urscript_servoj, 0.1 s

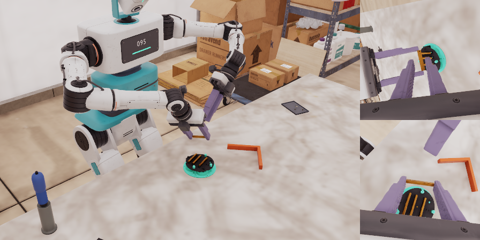R joints 90 39 -100 99 -70 51 -61, 468 -27 112, -1 57 -82, 93 31 20, 60. L joints 83 49 -88 106 114 -52 46, 449 38 159, 1 -71 -71, 1 71 -71, 24. Torso joints 315. Base. Camera 1202 -1010 911, -55 66 -51, 76 65 1
servoj([1.5670, 0.6788, -1.7387, 1.7235, -1.2221, 0.8987, -1.0596]) # right
rq_move(136) # right
servoj([1.4554, 0.8495, -1.5432, 1.8425, 1.9930, -0.9059, 0.8051]) # left
rq_move(207) # left
set_torso([0.315])
set_base([0.000, 0.000, 0.0000])

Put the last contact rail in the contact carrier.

servoj([1.5910, 0.6000, -1.7341, 1.6417, -1.2769, 1.0115, -1.3122]) # right
rq_move(148) # right
servoj([1.4541, 0.8486, -1.5431, 1.8412, 1.9940, -0.9059, 0.8033]) # left
set_base([0.000, 0.000, 0.0004])
